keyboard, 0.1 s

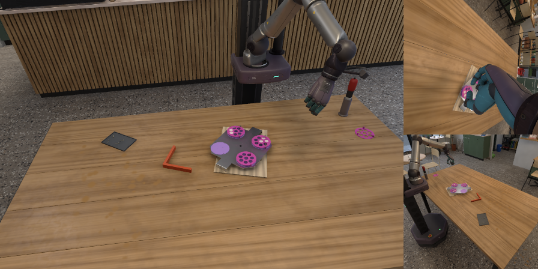R 413 630 927, -16 89 42, -41 33 -85, 8, tips 17 31 106, 18 63 108, 6 43 74, -10 40 65, -21 39 59. Base. Camera 877, -3 62 78, 100 4 0

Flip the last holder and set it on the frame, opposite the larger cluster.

> d11 f6 w1 i1 q4 l1 z2
